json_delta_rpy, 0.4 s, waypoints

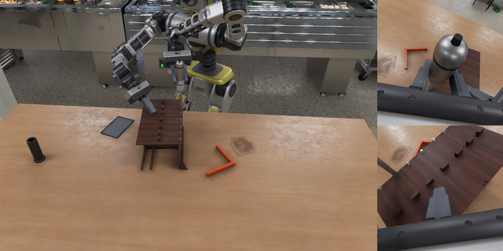R 514 103 171, 2 75 -66, 100 -2 1, 0. L 421 184 300, 59 58 -56, 70 -71 0, 34. Base. Camera 1260 844 888, -64 -47 -61, -59 81 -1

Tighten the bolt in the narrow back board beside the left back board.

{"right": {"position": {"x": 0.5, "y": -0.4, "z": -6.7}, "rotation": {"roll": -0.8, "pitch": 0.3, "yaw": 0.0}}, "left": {"position": {"x": 1.9, "y": 0.5, "z": -3.9}, "rotation": {"roll": 0.0, "pitch": 0.7, "yaw": -0.9}, "grip": 0.22}}
